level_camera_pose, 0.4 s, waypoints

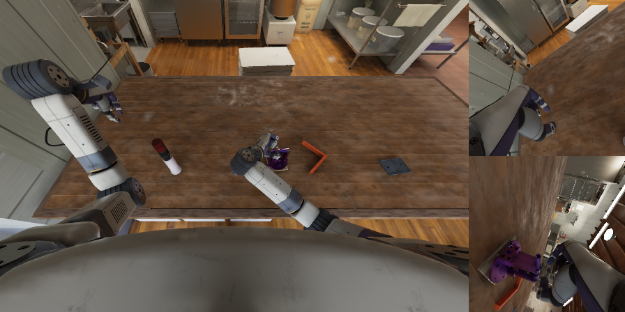R 185 543 375, 89 45 9, -11 1 99, 15, tips 17 25 107, 17 66 108, 7 45 66, -10 42 59, -22 41 53. L -408 390 412, 0 100 0, 17 0 -99, 12, tips 15 -27 124, 15 -66 126, 6 -43 74, -10 -40 66, -21 -39 60. Base. Head 0 58. Camera 656, 0 85 53, 100 0 0
R546636344589545509489501599015t500500500i500500500m500500500r500500500l500500500 L398597353500600500517500401012t500500500i500500500m500500500r500500500l500500500 B500500500 E500500

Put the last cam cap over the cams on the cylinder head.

R545638344589544510489501599012t500501500i501496498r500499500 Li500500499r500500499l500500499 E501500
